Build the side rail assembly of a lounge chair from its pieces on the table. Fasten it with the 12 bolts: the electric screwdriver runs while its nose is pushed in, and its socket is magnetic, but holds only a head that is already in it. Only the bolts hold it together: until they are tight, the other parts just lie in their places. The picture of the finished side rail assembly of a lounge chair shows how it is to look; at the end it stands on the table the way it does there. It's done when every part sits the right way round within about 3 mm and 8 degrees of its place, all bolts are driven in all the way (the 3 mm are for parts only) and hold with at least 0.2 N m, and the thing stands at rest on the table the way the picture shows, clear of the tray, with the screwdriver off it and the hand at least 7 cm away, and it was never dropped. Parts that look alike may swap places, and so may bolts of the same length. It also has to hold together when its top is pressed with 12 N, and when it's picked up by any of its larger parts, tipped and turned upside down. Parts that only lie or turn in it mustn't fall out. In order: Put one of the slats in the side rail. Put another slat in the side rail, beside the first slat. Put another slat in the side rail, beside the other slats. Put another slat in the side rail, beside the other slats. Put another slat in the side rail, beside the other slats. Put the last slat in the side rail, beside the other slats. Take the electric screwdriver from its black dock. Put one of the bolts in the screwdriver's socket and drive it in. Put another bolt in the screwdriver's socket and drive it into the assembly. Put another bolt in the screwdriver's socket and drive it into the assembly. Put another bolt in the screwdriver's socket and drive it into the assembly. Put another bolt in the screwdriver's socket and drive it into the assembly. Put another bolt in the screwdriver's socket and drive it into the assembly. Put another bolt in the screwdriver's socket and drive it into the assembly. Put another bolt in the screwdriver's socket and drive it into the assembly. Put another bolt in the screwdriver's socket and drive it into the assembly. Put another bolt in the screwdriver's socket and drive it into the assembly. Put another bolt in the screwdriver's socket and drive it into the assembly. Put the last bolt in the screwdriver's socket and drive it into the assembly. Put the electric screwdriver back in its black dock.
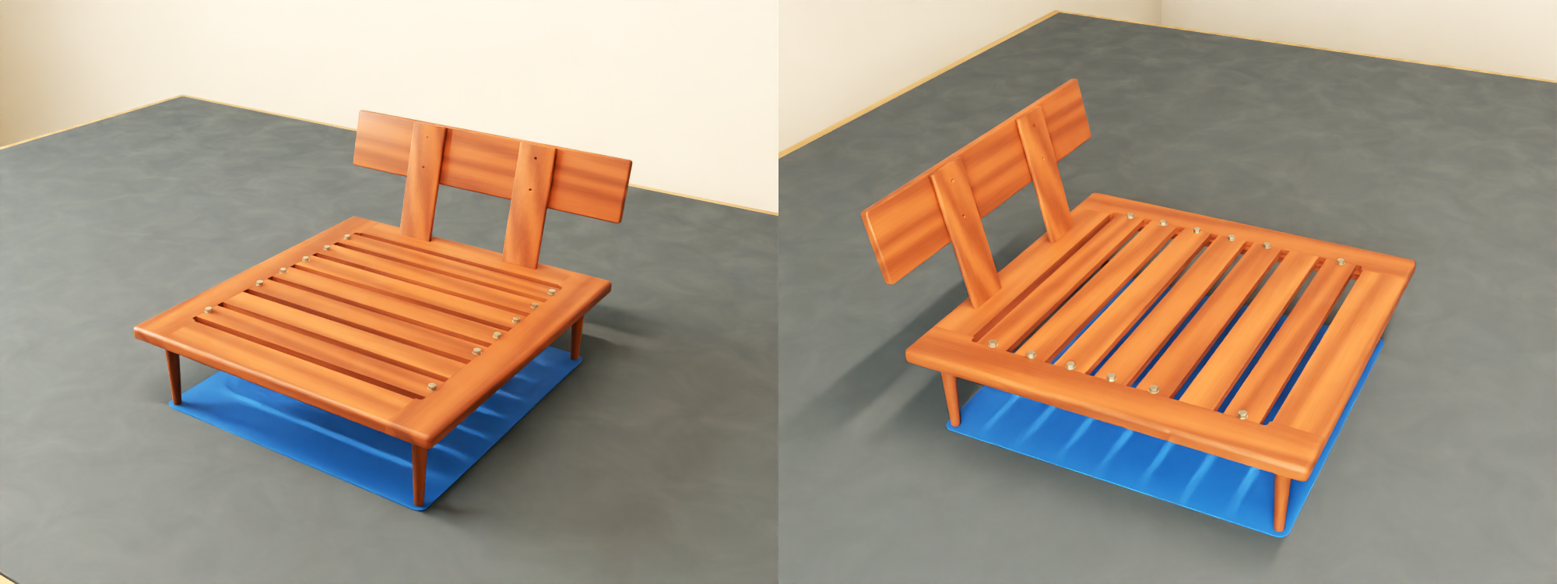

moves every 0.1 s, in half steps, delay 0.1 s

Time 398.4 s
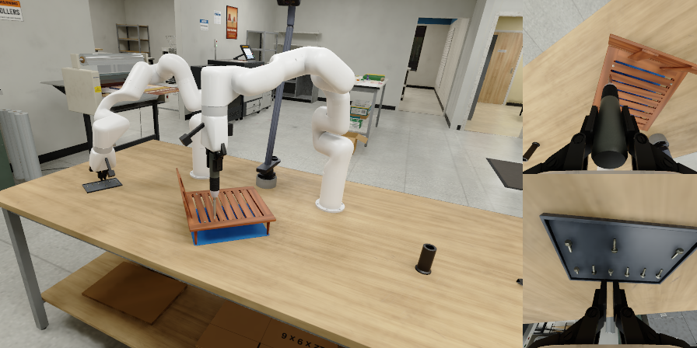C523 R322658584474593527428500430008e391536630 L465596479500600499442500582032e555531537

hold
hold
hold
hold
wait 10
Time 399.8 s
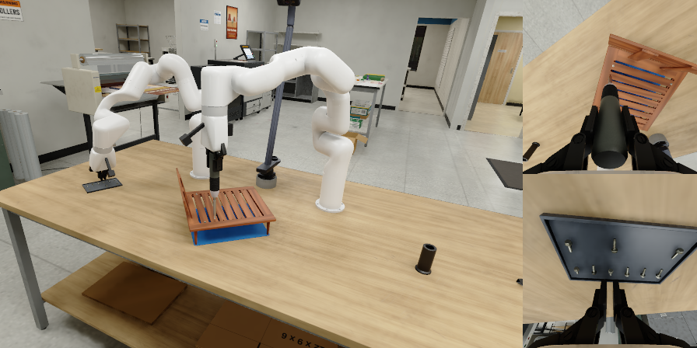C523 R322658584474593527428500430008e391536630 L465596479500600499442500582032e555531537

hold
hold
hold
hold
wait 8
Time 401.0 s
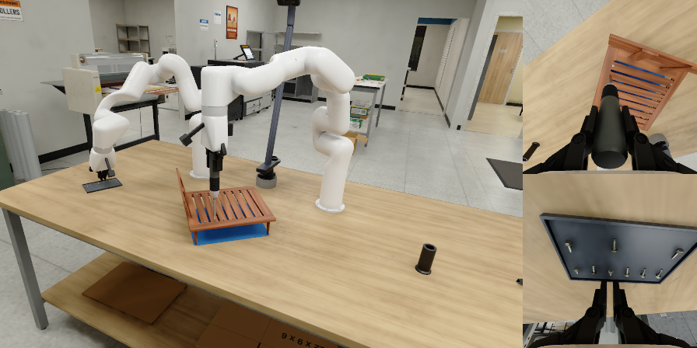C523 R322658584474593527428500430008e391536630 L465596479500600499442500582032e555531537

hold
hold
hold
hold
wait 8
